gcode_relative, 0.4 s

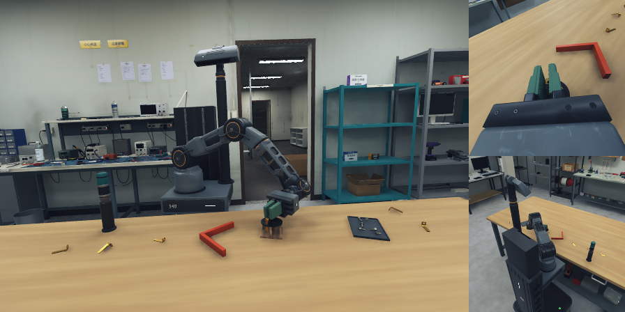R 432 365 78, 77 -63 -13, -63 -77 1, 11. Base. Camera 1129 317 369, -99 -8 -15, -8 100 -4

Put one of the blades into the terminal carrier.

G91 G1 X0.3 Y0.6 Z-7.0 A0.0 B0.0 C0.0 S7.7
